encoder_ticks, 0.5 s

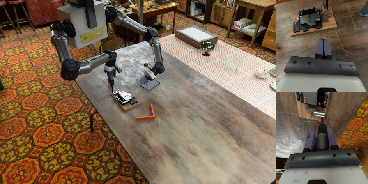R joints 75 29 -100 125 70 -84 -87, 349 -66 186, -1 0 -100, 10 -99 0, 32. L joints 52 40 -85 77 136 -63 58, 461 142 85, -34 -82 -46, -84 49 -24, 2. Torso joints 722. Base. Camera 1413 -909 1083, -54 57 -62, 74 68 -2
2904,2375,906,3471,2845,1096,1056,32,2644,2507,1077,2925,3592,1332,2711,2,722,0,0,2048

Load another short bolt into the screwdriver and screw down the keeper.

2919,2374,912,3479,2861,1090,1033,0,2645,2507,1077,2925,3592,1332,2711,0,721,0,0,2048
